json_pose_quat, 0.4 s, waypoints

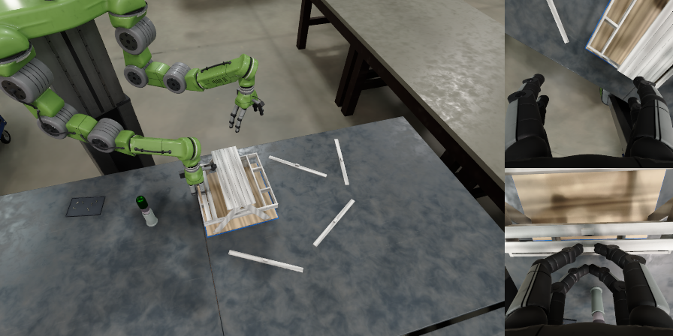R 500 70 886, -1 0 -100, 87 -49 -1, 12, tips 18 -14 146, 18 14 146, -18 5 146, -18 -6 146. L 460 400 1035, 0 0 -100, 0 -100 0, 126, tips 18 74 147, 18 -74 147, -18 -74 147, -18 74 147. Base. Camera 1148 -278 1909, -43 45 -78, 72 70 0
{"right": {"position": [0.500, 0.070, 0.886], "rotation": [0.004, -0.862, -0.506, 0.004], "gripper": 0.012, "thumb": [0.018, -0.014, 0.146], "index": [0.018, 0.014, 0.146], "middle": [-0.018, 0.005, 0.146], "ring": [-0.018, -0.006, 0.146]}, "left": {"position": [0.460, 0.400, 1.035], "rotation": [0.000, -1.000, 0.001, 0.001], "gripper": 0.126, "thumb": [0.018, 0.074, 0.147], "index": [0.018, -0.074, 0.147], "middle": [-0.018, -0.074, 0.147], "ring": [-0.018, 0.074, 0.147]}, "base": [0.000, 0.000, 0.000]}

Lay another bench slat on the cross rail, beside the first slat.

{"right": {"position": [0.501, 0.072, 0.878], "rotation": [0.004, -0.862, -0.506, 0.005], "gripper": 0.000, "thumb": [0.018, -0.004, 0.142], "index": [0.018, -0.001, 0.139], "middle": [-0.018, -0.009, 0.139], "ring": [-0.018, 0.009, 0.139]}}
